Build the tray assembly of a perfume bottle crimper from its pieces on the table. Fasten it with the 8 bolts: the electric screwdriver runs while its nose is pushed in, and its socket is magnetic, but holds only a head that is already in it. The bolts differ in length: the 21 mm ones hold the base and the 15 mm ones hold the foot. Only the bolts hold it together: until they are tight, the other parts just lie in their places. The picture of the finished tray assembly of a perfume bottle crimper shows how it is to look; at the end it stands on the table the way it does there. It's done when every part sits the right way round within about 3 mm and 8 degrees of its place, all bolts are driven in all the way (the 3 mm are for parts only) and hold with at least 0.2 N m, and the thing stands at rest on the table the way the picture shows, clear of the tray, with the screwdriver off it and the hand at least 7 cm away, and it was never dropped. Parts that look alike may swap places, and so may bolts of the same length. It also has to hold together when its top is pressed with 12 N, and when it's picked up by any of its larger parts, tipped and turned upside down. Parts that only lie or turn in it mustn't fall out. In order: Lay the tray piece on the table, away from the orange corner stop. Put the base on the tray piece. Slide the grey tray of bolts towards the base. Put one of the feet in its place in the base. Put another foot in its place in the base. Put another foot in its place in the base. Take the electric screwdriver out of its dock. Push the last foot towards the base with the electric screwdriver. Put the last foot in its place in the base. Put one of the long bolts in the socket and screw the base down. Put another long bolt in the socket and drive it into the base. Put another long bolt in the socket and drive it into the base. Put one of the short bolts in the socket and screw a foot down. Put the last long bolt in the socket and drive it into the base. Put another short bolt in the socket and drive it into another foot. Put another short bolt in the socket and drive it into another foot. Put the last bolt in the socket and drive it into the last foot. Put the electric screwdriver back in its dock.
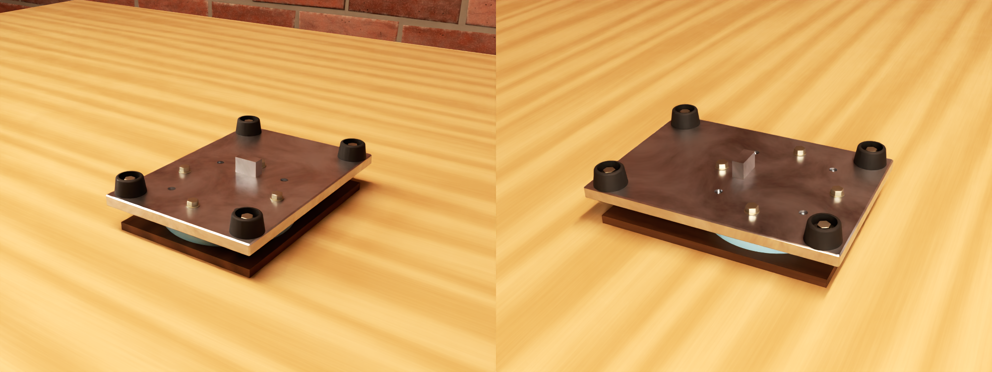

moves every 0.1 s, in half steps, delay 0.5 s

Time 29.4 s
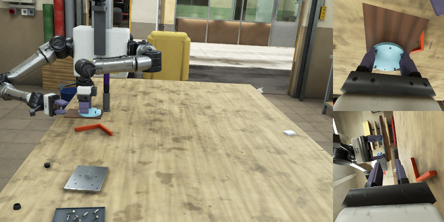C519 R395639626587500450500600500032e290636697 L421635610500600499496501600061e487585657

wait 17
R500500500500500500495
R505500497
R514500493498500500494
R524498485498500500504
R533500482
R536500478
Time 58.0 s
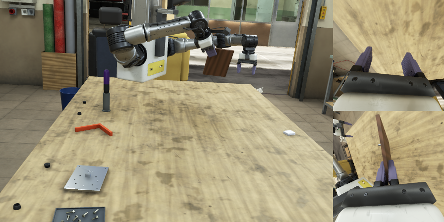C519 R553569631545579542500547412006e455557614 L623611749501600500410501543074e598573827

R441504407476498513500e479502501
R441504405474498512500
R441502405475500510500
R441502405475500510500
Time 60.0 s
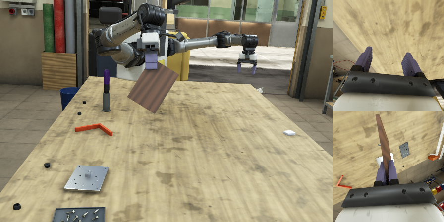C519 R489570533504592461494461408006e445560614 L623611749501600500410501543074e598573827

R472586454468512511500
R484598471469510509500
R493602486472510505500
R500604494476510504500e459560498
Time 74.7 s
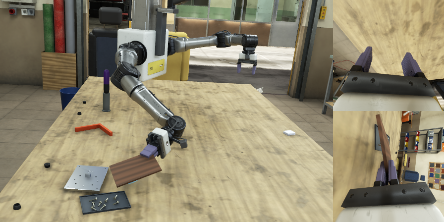C519 R490643525443535426479406472006e462594610 L623611749501600500410501543074e598572827

hold
hold
R500492500e502490500 L500492500
R500478500e502476500 L500478500
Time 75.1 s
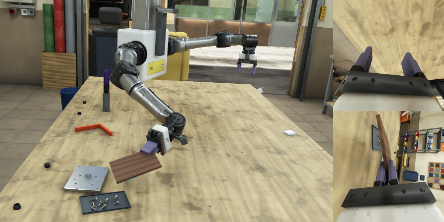C519 R490642525443535426479406472006e462593610 L623611749501600500410501543074e598572827

R500462500e500460500 L500464498e500464500
R500450498e500450500 L500452498e500454500
R500440498e500442500 L500442500e500444500
R500438500e502438500 L500440500e500438500
R500444500e502442500 L500444500e502442500
R500452500e502452500 L500452500e502450500
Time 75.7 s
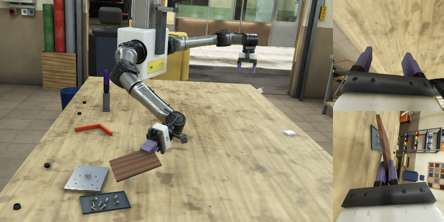C519 R490639525443534426479406472006e462588610 L623608749501600500410501543074e598568827

R500464500 L500466500
R500480500e500482500 L500482500
hold
R500498500
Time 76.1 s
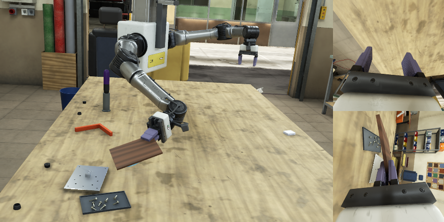C519 R490626525443534426479406473006e462576609 L623596749501600500410501543074e598556827

hold
hold
hold
hold
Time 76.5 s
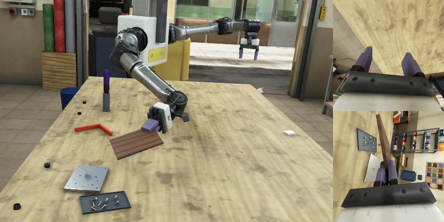C519 R490620525443535426479406472006e462571609 L623589749501600500410501543074e598551827

hold
hold
hold
hold
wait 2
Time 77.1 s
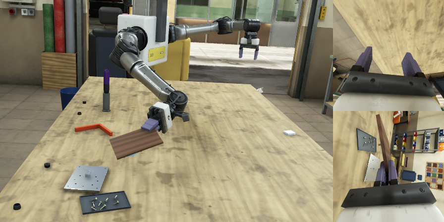C519 R490620525443535426479406472006e462571609 L623590749501600500410501543074e598551827

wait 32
R502500500 L500502498
R506500510501502496500 L498504491
R513502522500506490500 L493510480500500500503
R524506543500512482500 L487518460
R536510561502518474500 L483526444500502500506
R547514578504522466500 L479532429
R551516587506524460500 L475536420500502500503
R552516591508524459500e498492500 L472536415e505510423
R553514594510524459500 L470538412
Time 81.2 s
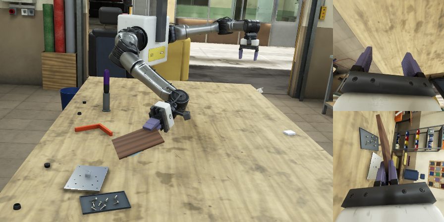C519 R493621530442539428471408473006e461571609 L622592745501600500410501543075e599552824

R555514594512524460500 L472538413500502502500
R555514592512522460500 L474538415
R557516593514520458500 L473538417
R559516595517520457500e496498499 L473536419e488514423
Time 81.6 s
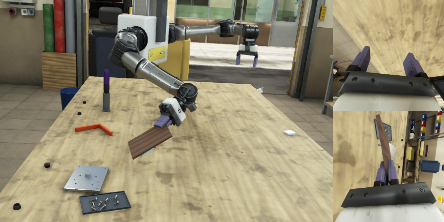C519 R503624548445558440443421476006e461570609 L617599729500600500410500544083e601555809

R559516595519518457500 L475532428
R561516594519516455500 L480526439498502500500
R561516594521514456500 L487520460
R561514595521512456500 L492510475
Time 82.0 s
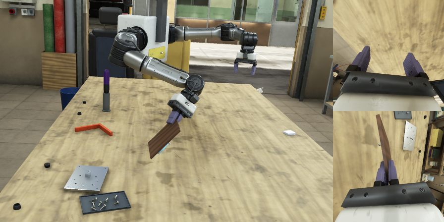C519 R515627567457578454419444481006e460570609 L611607711499600500411499545083e599559792

R561510595521510456500e492502500
R563510594523508456500
R563510594524506454500 L500500500
R561512594524504454500
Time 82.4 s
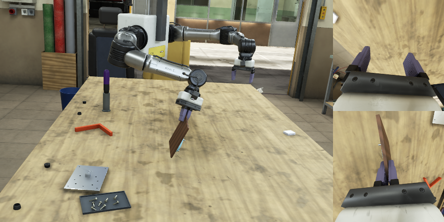C519 R528631587480593469404475486006e458571609 L607613698499600500411499546083e597562779

R564514598527500451500
R564514598529496451500e498516500
R562510598526494453500 Le499498498
R561508595526494455500
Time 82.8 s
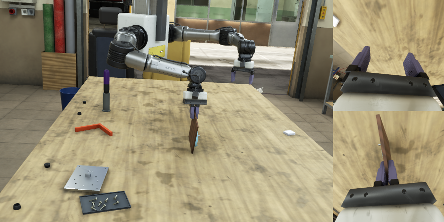C519 R540633606509598483401507491006e457572609 L606613696499600500411500546083e596562778

R561504594524492454500
R562502592520490451500e519528505
R560502591518488453500
R557502593518488453500
